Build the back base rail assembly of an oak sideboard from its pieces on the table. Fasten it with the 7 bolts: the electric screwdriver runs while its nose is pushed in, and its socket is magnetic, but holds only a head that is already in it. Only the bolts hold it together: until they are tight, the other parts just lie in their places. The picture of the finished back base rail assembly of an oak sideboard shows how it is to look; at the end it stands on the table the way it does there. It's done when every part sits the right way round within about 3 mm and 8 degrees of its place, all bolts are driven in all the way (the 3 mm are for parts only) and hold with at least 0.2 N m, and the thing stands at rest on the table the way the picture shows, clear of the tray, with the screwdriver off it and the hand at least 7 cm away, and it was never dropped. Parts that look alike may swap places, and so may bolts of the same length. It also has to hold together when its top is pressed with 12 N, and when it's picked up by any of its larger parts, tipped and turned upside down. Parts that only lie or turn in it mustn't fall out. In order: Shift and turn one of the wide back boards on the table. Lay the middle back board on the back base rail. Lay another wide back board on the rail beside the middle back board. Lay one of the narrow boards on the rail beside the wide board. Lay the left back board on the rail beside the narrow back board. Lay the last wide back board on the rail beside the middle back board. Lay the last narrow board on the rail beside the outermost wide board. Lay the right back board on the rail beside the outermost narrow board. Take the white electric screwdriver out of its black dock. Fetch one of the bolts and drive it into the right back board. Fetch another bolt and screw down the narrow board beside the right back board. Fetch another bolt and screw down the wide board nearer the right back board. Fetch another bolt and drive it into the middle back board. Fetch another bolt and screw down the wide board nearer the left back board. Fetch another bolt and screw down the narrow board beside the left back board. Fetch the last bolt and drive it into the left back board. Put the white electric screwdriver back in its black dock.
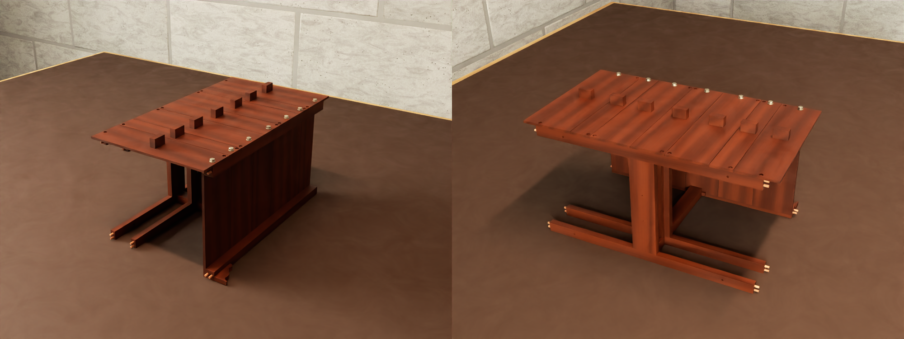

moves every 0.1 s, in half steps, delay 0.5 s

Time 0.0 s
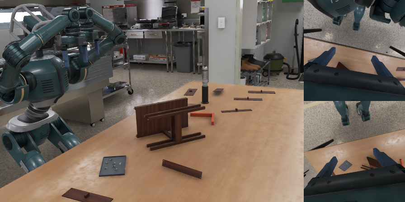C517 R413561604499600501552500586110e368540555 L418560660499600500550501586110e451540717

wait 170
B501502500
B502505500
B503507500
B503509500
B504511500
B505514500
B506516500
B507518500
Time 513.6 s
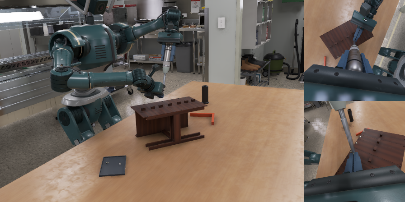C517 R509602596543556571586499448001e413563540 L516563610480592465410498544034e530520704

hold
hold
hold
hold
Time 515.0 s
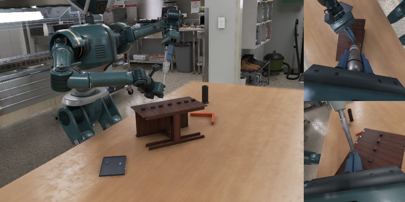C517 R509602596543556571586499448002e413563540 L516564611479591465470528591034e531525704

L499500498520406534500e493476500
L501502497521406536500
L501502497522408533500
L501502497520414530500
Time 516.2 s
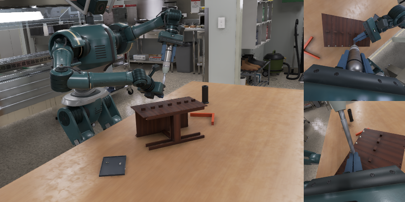C517 R509602596543556571586499448001e413563540 L516563609479591465406472481034e528517704

hold
hold
hold
L500498500498506497500
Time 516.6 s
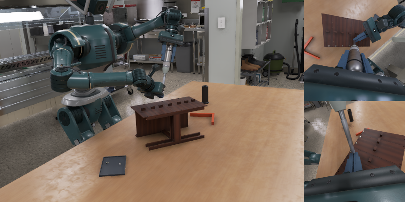C517 R509602596543556571586499448001e413563540 L516563609479591465406472482034e528517704

L500498500492538484500
L499500498483574471500e505512497
L500502500480590466500
L500502500477592465500
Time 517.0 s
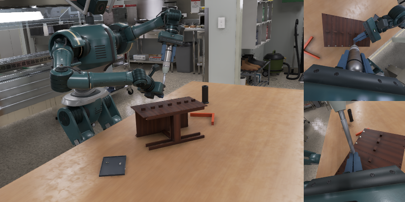C517 R509602596543556571586499448001e413563540 L516563609480591465406472481034e528517704

L500502500477594465500
L500500500479594464500e503516498
L500500500479594464500
L498498501480588466500
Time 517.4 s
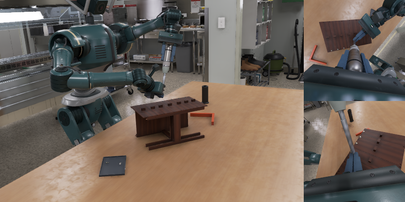C517 R509602596543556571586499448001e413563540 L516563609480592465402479502034e529518704

L500498500486556478500
L500498500496520493500
hold
hold
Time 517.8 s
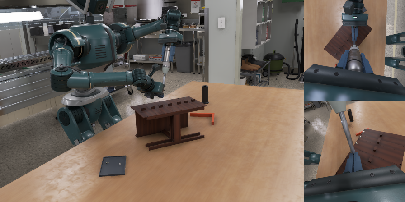C517 R509602596543556571586499448002e413563540 L516564610479591465425508566034e530523704

hold
hold
hold
hold
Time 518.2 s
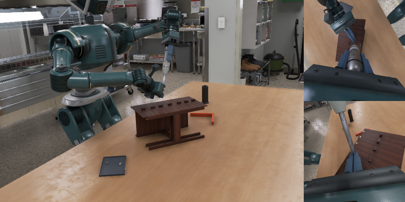C517 R509602596543556571586499448002e413563540 L516564611479591465470528591034e531526703

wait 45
R500500500500500500515
hold
hold
hold
R497498499
R492492491
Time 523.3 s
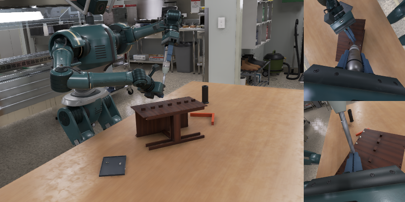C517 R509602596543556571586499448002e413563540 L516564611479591465470528591034e531525703

R485482477500502500500
R474468457501504504500
R461462442504510514500 L497498499502500499500
R449466430508522531500 L489498495507500496500
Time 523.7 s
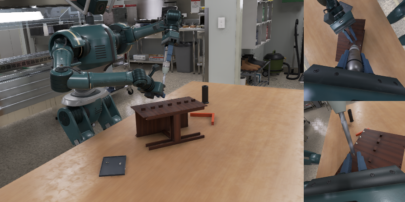C517 R509602596543556571586499448017e413563540 L516564611479591465470528591034e531525703

R444478427512536547494 L478496488513500491500
R449494433515548559500 L456496481523500485500
R454508442515556567500e471464495 L440498475530500480500
R455518446514560565500 L435502471533500478500e449452402
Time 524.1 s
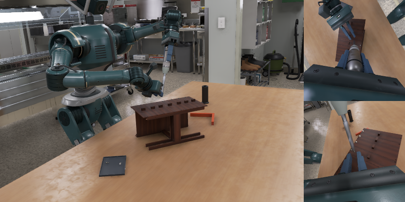C517 R507599593543556570585500448017e408561539 L516564611479591465470528591034e531525703

R455522446513564563500 L440508475533500481500
R453528447512566562500 L460516483523500487500
R454534449510568558500 L483520492510500493500
R455538453509570557500 L496516498
